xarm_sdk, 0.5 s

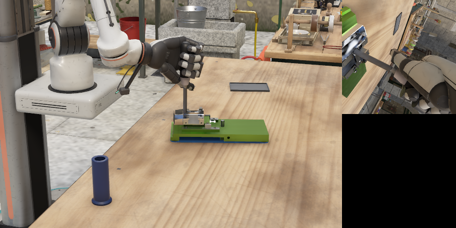R 599 -184 952, 96 0 -28, -1 100 -3, 0, tips 93 135 112, 31 53 96, 7 51 82, -16 50 79, -40 59 89. Base. Camera 963 -1733 1415, -28 90 -34, 95 30 0
arm.set_servo_cartesian([598.6, -183.9, 952.4, -173.4, 73.7, -173.2])
arm.set_gripper_position(0)
arm.move_thumb(93.4, 135.1, 112.5)
arm.move_index(31.0, 53.2, 96.2)
arm.move_middle(7.4, 51.1, 81.7)
arm.move_ring(-16.3, 50.4, 78.8)
arm.move_little(-40.4, 58.9, 89.2)
base.move(0.0, 0.0, 0.0)

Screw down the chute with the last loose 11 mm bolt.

arm.set_servo_cartesian([597.7, -183.5, 963.4, -170.8, 73.8, -170.2])
arm.move_thumb(91.0, 135.8, 113.2)
arm.move_index(31.0, 53.9, 93.2)
arm.move_middle(7.8, 52.2, 79.0)
arm.move_ring(-16.9, 51.9, 76.7)
arm.move_little(-40.6, 60.3, 88.7)
